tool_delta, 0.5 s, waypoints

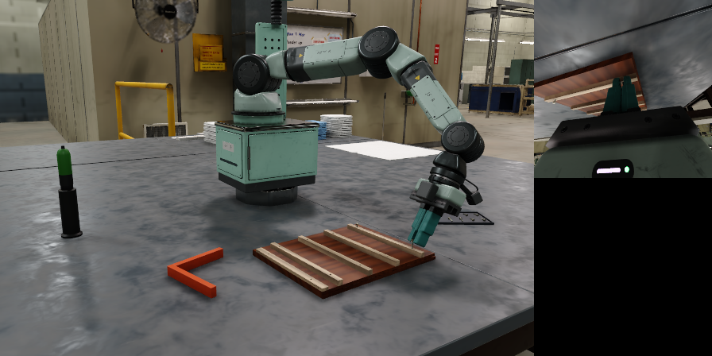R 318 329 864, -42 88 -21, 43 0 -90, 6. Camera 371, 0 22 97, 100 0 0

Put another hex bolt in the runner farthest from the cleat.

R503500505500500500494
